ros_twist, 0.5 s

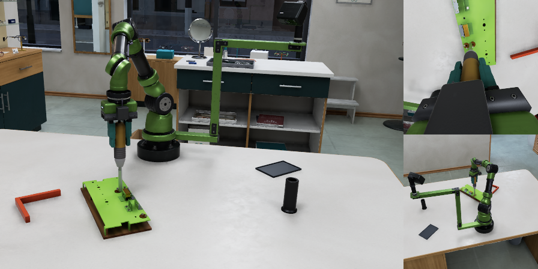R 419 -26 193, 0 0 -100, 53 -85 0, 34. Camera 1586 345 612, -95 -10 -31, -12 99 4

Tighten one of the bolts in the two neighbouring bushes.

twist: {linear: {x: -0.001, y: -0.001, z: -0.003}, angular: {x: 0.00, y: 0.00, z: 0.00}}
gripper: {position: 0.000}
